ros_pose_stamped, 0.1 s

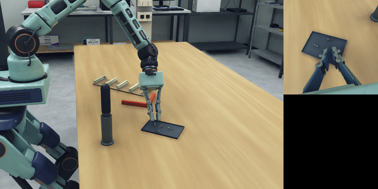R 516 -174 795, -3 -64 -77, -100 6 0, 12. Base. Camera 230 -1149 1330, 21 89 -40, 97 -22 2
pose: {position: {x: 0.5162, y: -0.1740, z: 0.7951}, orientation: {x: 0.646, y: -0.683, z: 0.236, w: 0.247}}
gripper: {position: 0.0120}
base: {forward: 0.0000, left: 0.0000, turn_left: 0.000}

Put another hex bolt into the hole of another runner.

pose: {position: {x: 0.5160, y: -0.1750, z: 0.7861}, orientation: {x: 0.649, y: -0.680, z: 0.237, w: 0.246}}
gripper: {position: 0.0114}
base: {forward: 0.0000, left: 0.0002, turn_left: 0.000}
